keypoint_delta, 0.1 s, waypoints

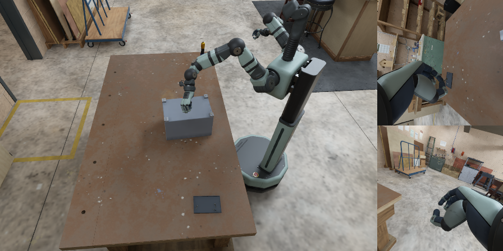R 551 1003 1910, -57 81 13, -5 -20 98, 5, tips 14 26 91, 15 52 92, 5 36 62, -8 34 55. L 2 929 930, 28 94 -20, 51 3 86, 0, tips 14 -34 90, 16 -44 91, 5 -37 58, -9 -35 51. Base. Camera 1251, 0 75 67, 100 0 0

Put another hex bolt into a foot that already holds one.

R500500500500500505500501496t500500500m500500500r500500499 L474494547507489463494487461t500499499i500501499m501500499r500500499 B500500500
